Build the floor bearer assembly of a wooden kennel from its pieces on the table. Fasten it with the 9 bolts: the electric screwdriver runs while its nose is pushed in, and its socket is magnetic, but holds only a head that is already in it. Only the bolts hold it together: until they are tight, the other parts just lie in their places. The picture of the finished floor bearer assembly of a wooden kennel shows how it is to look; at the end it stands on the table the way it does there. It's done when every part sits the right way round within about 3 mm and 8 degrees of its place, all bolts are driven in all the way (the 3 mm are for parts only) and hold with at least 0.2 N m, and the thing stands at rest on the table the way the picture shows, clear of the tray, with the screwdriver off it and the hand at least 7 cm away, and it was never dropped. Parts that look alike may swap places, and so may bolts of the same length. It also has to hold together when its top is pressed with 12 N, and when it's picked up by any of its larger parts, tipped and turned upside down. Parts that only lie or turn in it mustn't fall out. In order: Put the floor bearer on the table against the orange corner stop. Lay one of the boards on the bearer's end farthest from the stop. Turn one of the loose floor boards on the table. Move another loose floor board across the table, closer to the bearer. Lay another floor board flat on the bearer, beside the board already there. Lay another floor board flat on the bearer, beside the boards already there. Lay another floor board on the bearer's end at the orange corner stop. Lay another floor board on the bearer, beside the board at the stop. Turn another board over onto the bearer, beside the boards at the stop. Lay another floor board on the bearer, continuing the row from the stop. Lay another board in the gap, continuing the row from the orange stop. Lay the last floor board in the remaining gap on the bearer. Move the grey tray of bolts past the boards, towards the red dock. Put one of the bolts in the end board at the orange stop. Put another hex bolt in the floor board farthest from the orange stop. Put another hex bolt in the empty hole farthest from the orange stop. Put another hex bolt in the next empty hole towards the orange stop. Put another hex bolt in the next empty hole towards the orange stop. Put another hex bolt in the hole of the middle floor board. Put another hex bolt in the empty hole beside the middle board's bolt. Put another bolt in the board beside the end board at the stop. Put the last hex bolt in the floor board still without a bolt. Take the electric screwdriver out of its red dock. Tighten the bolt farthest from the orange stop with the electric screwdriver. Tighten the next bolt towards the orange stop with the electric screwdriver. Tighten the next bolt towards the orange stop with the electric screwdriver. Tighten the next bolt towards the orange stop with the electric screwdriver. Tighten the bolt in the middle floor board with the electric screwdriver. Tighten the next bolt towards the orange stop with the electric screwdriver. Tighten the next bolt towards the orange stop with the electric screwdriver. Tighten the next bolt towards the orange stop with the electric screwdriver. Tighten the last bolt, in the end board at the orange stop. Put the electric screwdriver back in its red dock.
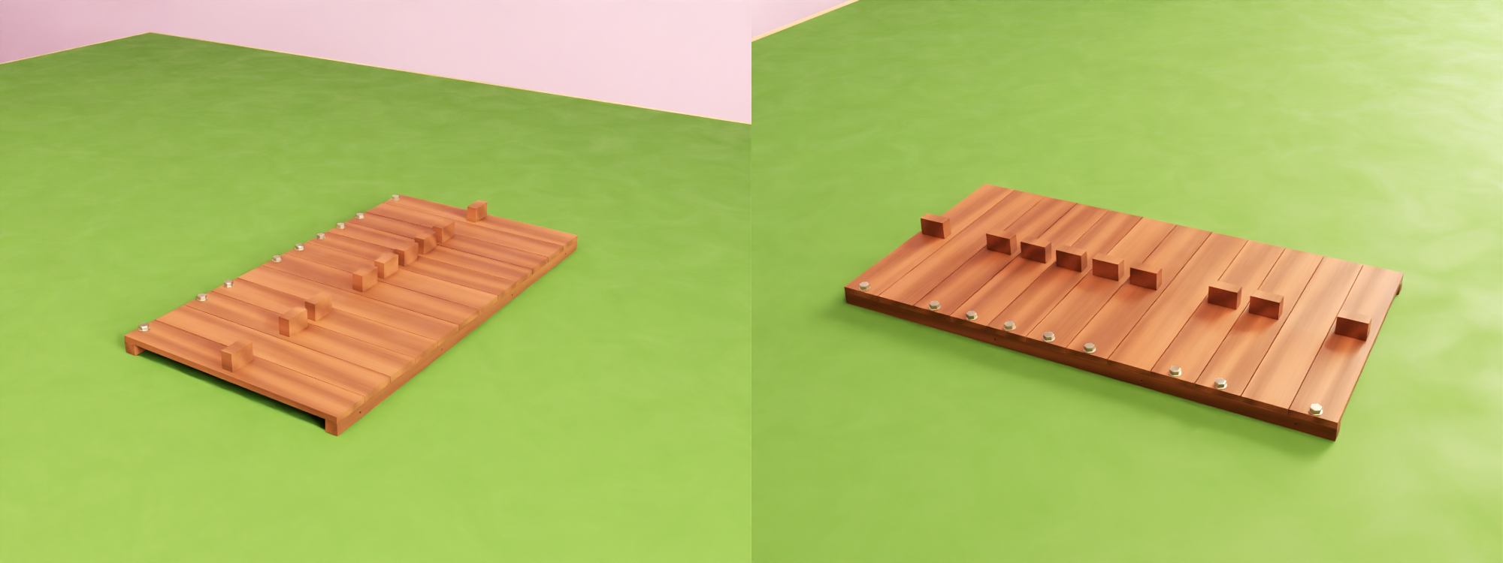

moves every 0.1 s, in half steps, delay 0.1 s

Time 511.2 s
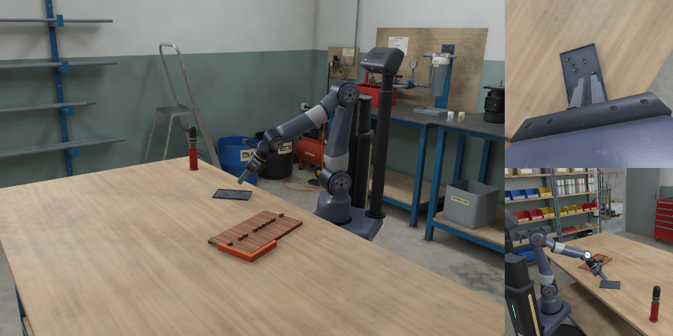C517 R487654683441580510516500599011e591564698

R496526500498498500500
R496520500
R496516500
R498514500
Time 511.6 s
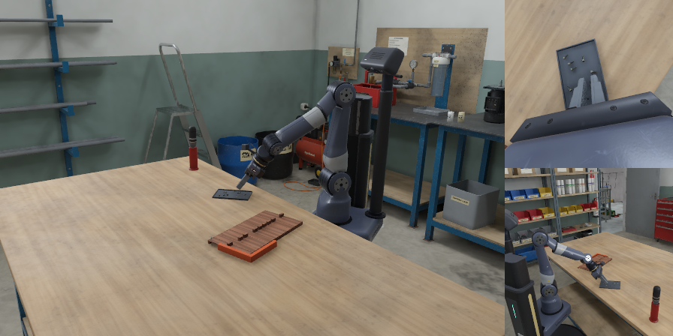C517 R486659683440580509515500599011e587564697

R500510500
R500506500
R500506500
R502506500
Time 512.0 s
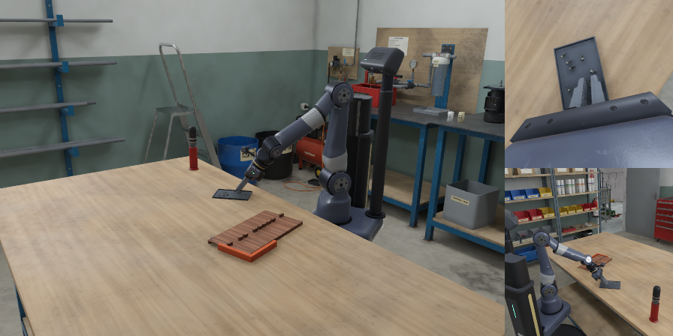C517 R486661683440580509515500599011e586564696

R502506500
R500506500
R498504500
R498504500
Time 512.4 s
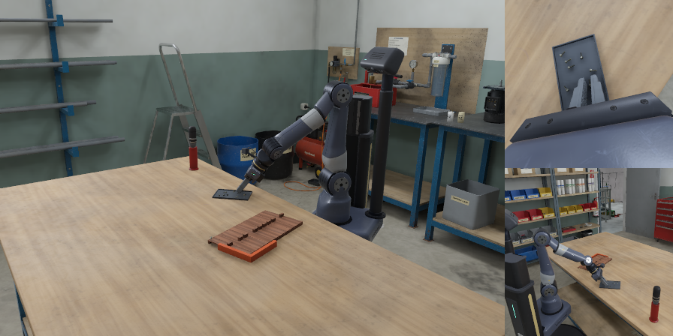C517 R486663683440580509515500599011e585564696

R500504500
hold
hold
R500498500500500500497
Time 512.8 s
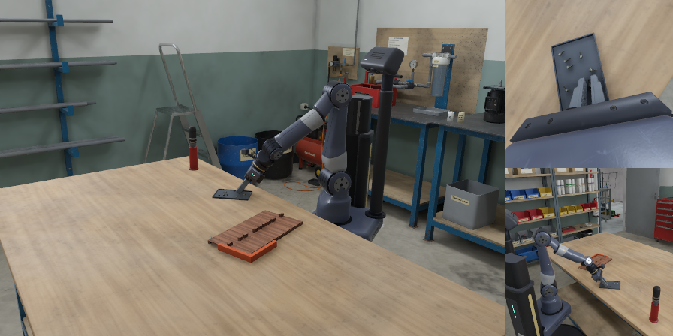C517 R486663683440580509515500599011e585564696

hold
R500500500500500500497
hold
hold
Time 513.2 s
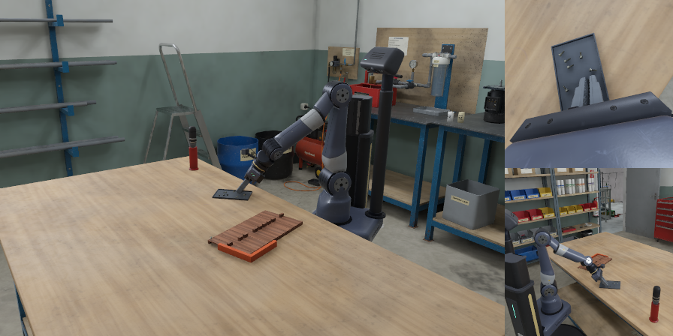C517 R486663683440580509515500599006e585564696

hold
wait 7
R500486500
R500464500
R505450488495506486500
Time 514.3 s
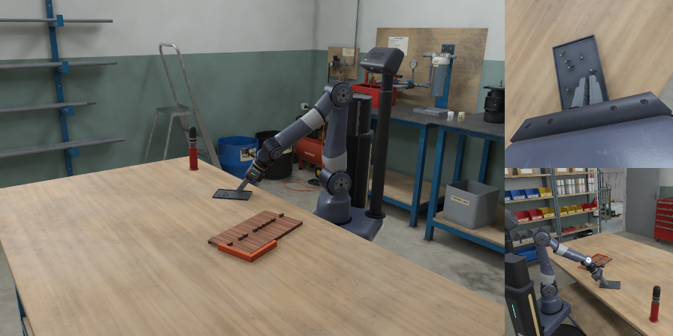C517 R486660683440580509515500599006e587564697

R516448465488512467500
R526460440481516451500
R535478424474518442500
R539492415474518438500
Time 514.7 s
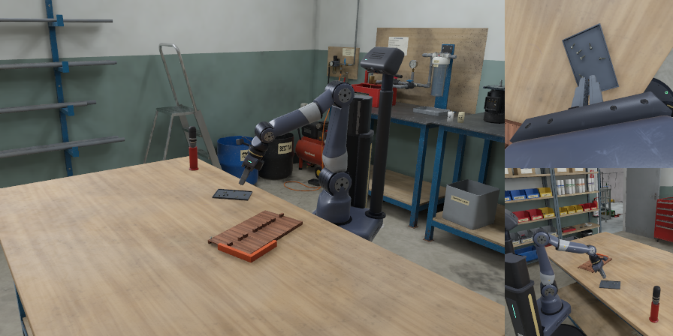C517 R491651672470595502527507596006e583564695

R536500413474520438500
R534502414474520438500
R533502416474520438500
R534504414474520436500
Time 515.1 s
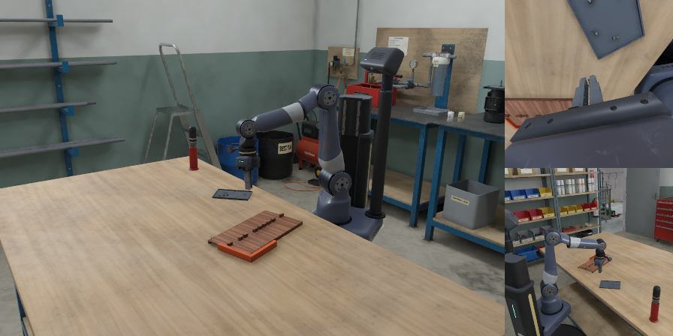C517 R499650653514598484545508589006e566567689

R536504411474522436500
R535510418476520441500
R529522428479516449500
R519532453484512465500
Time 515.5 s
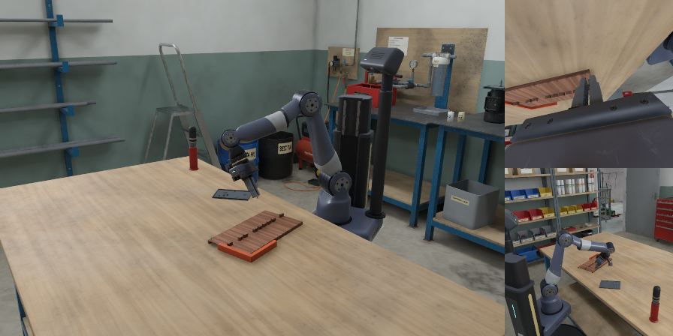C517 R506653635549579464558500581006e550573683

R509536483
R504526500498502496500
R502512502
hold
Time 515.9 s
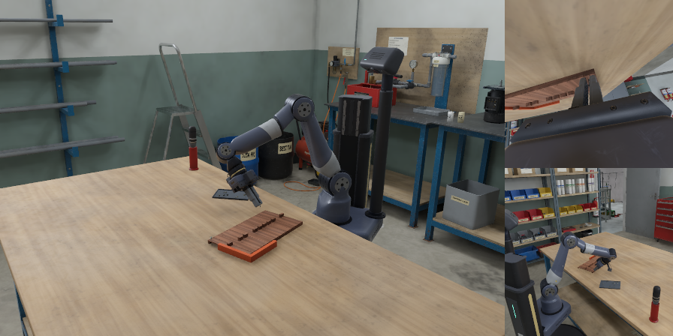C517 R507658633554574460561499580006e546575682

hold
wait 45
R506500498
R510502495
R510504495
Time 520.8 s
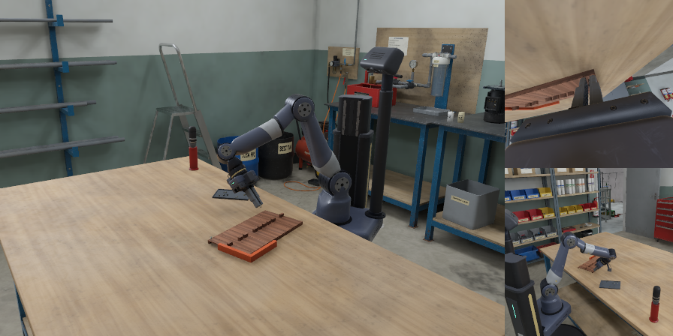C517 R508658633554574460561499579006e546575682

R510506495
R508506493
R508504493
R508504497
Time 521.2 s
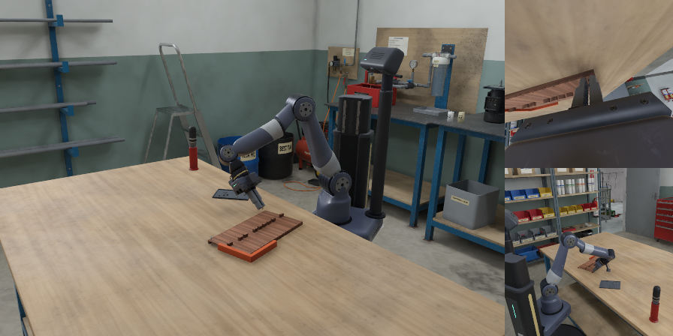C517 R509660631554574460561499580006e547575681

R506504498
hold
R502502500
hold
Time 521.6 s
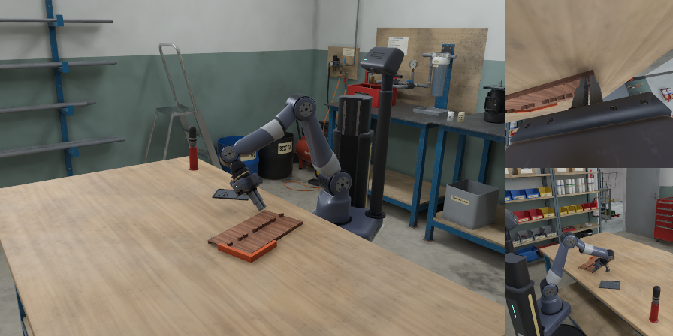C517 R510661631554574460561499579006e547575681

hold
R500500500
R500502500
hold
hold
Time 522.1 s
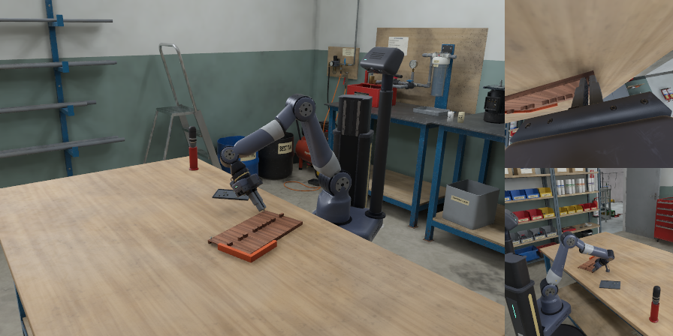C517 R510661631554574460561499579006e547575681

R500500500
R500502500
hold
R502500500
hold
R502502500
hold
R502504502
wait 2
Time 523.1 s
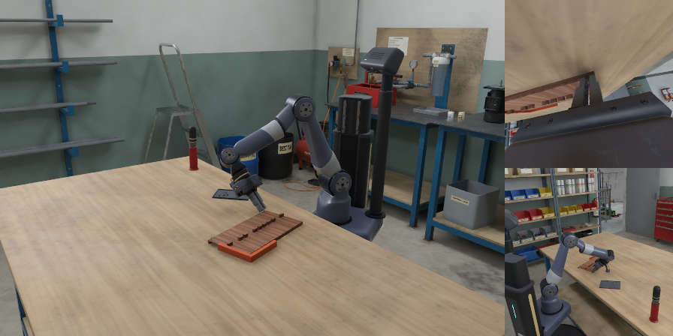C517 R510661631554574459561499579006e547575681

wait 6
R500504502502500502500
R500502502
R500498500
R500496500
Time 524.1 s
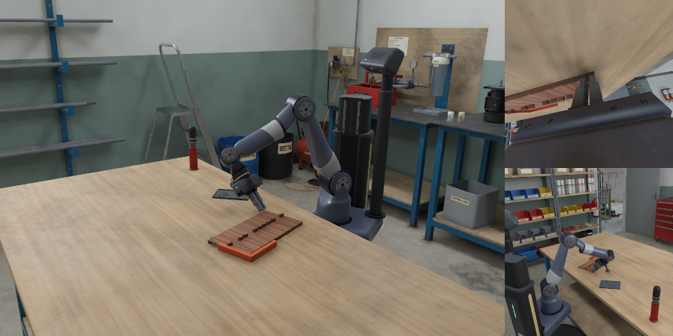C517 R510661631553575460561499579006e547575681

R502494502
hold
R500500502
hold
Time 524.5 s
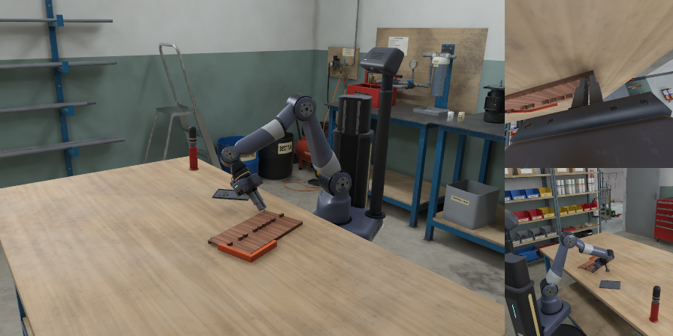C517 R510661631553575460561499579006e547575681

R498502500
hold
hold
R502500502
hold
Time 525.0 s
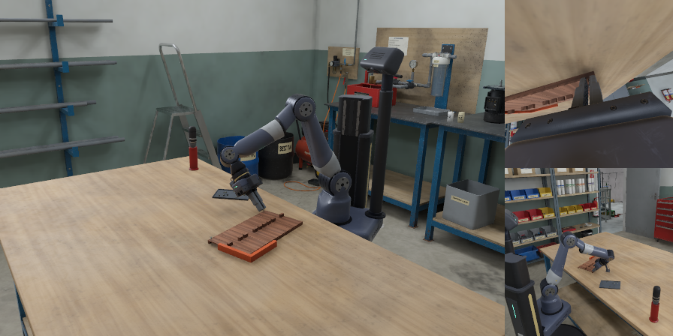C517 R510661631553575460561499579006e547575681

R500500500
hold
R500502500
hold
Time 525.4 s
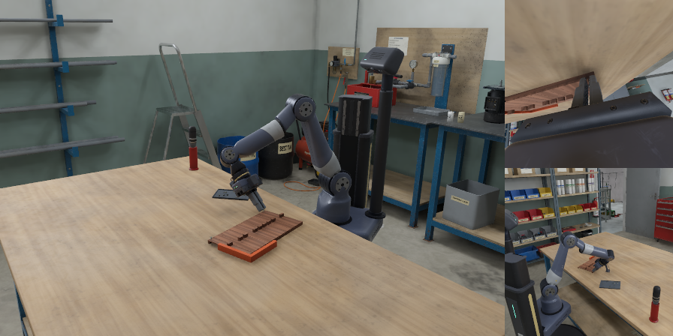C517 R510661631553575460561499579006e547575681

hold
R500500500
hold
R502502500
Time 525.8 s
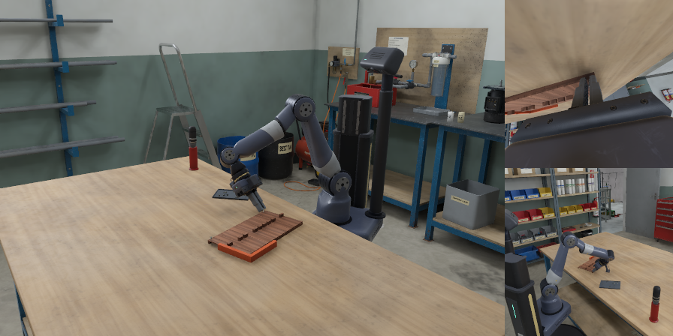C517 R510662631553575460561499579006e547575681

hold
R500500500
hold
hold
hold
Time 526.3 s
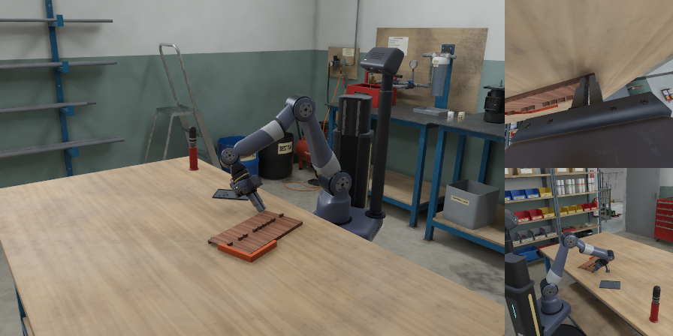C517 R510662631553575460561499579006e547575681

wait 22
R502500500
hold
R502502500500500500505
hold
R500500502
hold
hold
